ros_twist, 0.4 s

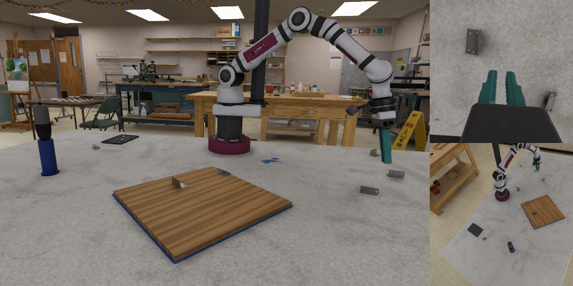R 209 491 66, 12 18 -98, 99 -10 11, 12. Camera 1015 151 295, -95 -20 -26, -21 98 2

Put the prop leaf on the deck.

twist: {linear: {x: -0.061, y: 0.087, z: -0.032}, angular: {x: 0.15, y: 0.18, z: -0.09}}
gripper: {position: 0.012}
